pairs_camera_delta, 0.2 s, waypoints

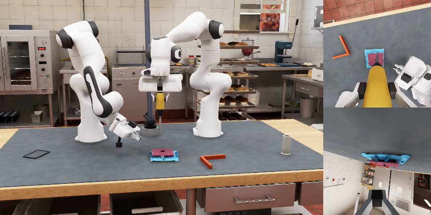R -119 155 1802, 80 56 -20, 28 -5 96, 0. L -6 -41 1657, 0 99 16, -100 0 1, 37. Camera 612, 0 -98 -20

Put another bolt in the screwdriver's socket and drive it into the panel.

R: position x=-34 y=-6 z=-18 rotation rx=-5.1 ry=-5.8 rz=+5.8 | L: position x=+14 y=-12 z=-29 rotation rx=+0.0 ry=+7.8 rz=+1.6 grip=-10
